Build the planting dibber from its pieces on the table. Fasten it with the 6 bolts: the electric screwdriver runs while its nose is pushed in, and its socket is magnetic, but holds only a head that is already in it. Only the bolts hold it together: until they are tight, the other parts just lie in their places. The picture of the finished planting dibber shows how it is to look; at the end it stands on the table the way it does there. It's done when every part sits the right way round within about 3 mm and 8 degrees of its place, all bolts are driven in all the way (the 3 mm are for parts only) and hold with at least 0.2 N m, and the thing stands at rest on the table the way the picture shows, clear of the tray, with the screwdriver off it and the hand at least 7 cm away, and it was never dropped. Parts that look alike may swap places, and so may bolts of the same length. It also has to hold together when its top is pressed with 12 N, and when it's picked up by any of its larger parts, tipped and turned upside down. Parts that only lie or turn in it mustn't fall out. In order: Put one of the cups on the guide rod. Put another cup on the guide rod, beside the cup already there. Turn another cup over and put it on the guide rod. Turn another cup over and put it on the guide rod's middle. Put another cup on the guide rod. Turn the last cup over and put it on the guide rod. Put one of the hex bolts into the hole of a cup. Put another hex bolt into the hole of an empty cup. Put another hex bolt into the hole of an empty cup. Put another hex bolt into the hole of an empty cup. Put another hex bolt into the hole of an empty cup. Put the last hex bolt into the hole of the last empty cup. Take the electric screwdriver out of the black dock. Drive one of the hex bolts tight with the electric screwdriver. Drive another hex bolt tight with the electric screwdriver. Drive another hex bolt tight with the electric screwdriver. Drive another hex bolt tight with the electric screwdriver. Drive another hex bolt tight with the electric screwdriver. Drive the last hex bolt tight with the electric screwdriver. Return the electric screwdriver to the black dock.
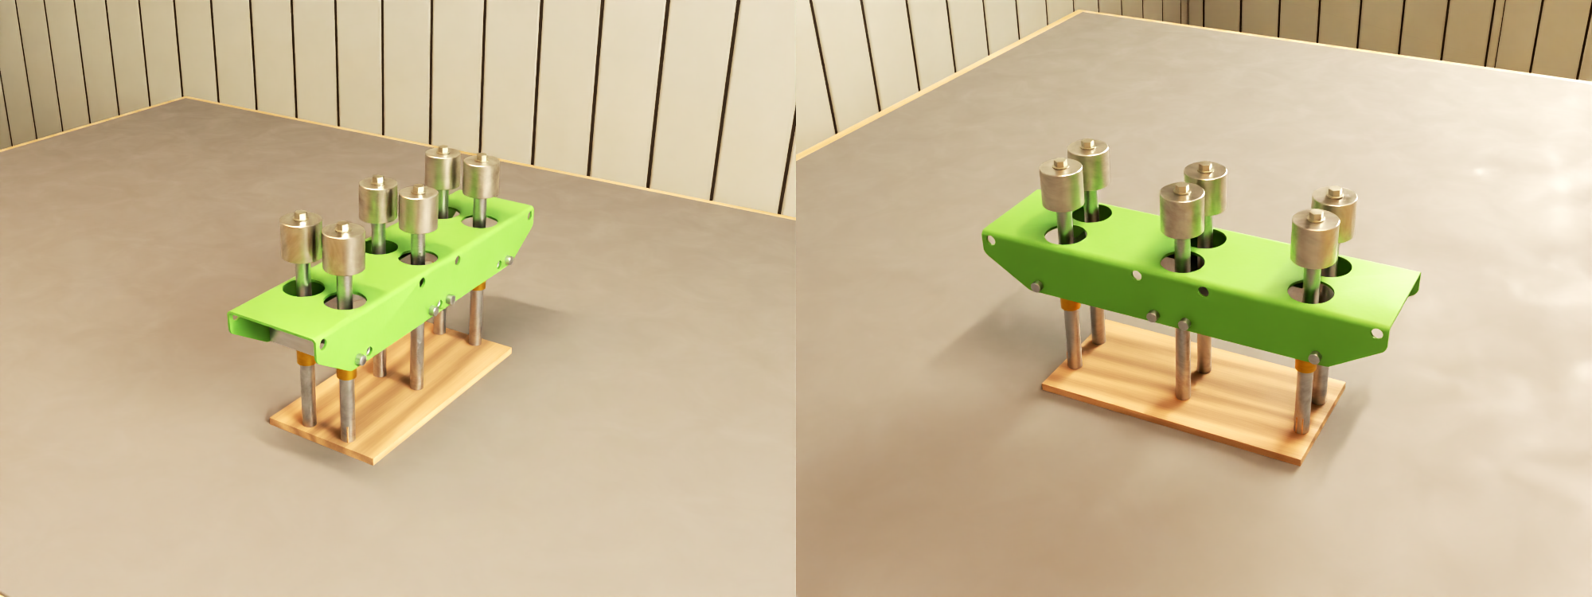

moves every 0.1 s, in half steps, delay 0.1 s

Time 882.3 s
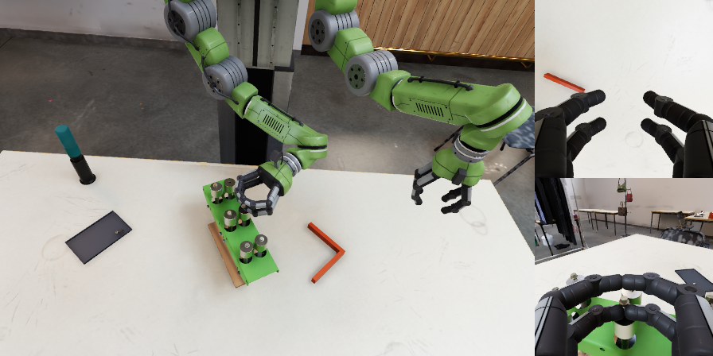C548 R494660368430520431430499571000t518494629i518504629m482508629r482492629e477627454 L606645368501600500593500464042t518529647i518471647m482471646r482529647e569604433

hold
hold
hold
hold
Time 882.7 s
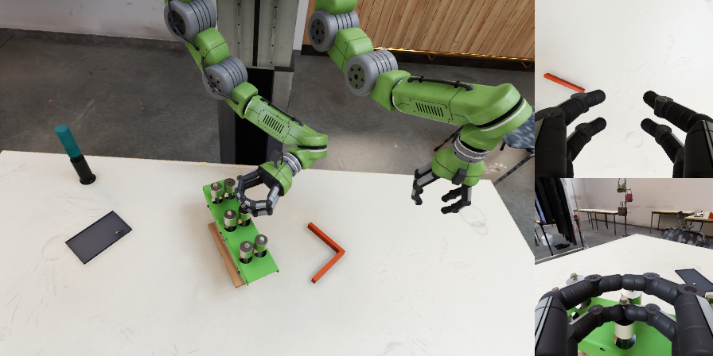C548 R494660368430520431430499571000t518494629i518504629m482508629r482492629e477627454 L606645368501600500593500464042t518529647i518471647m482471646r482529647e569604433

hold
hold
hold
hold
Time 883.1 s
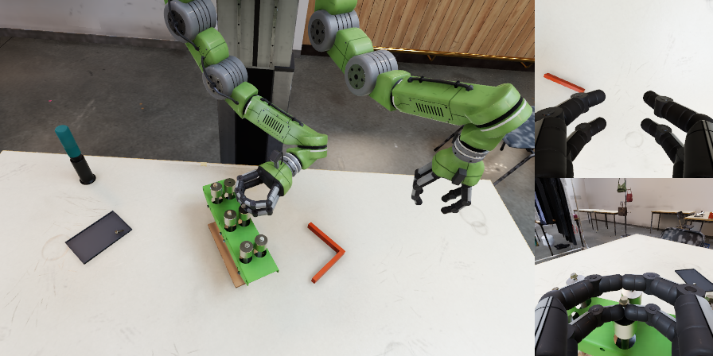C548 R494660368430520431430499571000t518494629i518504629m482508629r482492629e477627454 L606645368501600500593500464042t518529647i518471647m482471646r482529647e569604433

hold
hold
hold
hold
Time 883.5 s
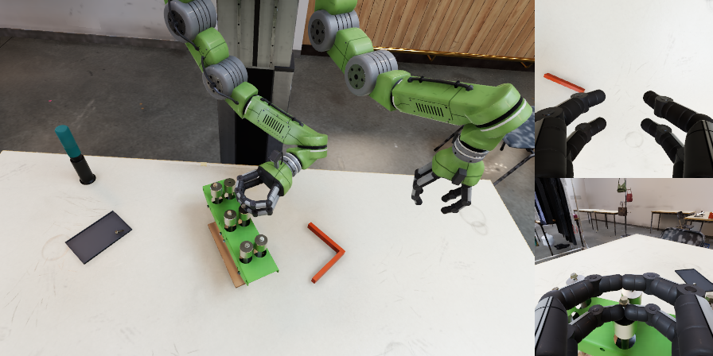C548 R494660368430520431430499571000t518494629i518504629m482508629r482492629e477627454 L606645368501600500593500464042t518529647i518471647m482471646r482529647e569604433

hold
hold
hold
hold
